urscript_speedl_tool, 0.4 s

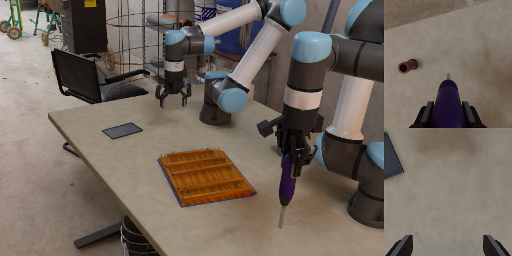R -52 637 1575, 0 100 0, 95 0 32, 83. L 247 472 830, -1 100 0, -32 0 95, 36. Camera 1547, 2 43 90, 100 -4 0

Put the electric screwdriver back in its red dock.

speedl(in_tool([0.000, 0.000, 0.000, 0.00, 0.00, 0.00]), a=5) # right
rq_move(8) # right
speedl(in_tool([0.012, -0.217, -0.008, 0.00, 0.00, 0.00]), a=5) # left
rq_move(177) # left
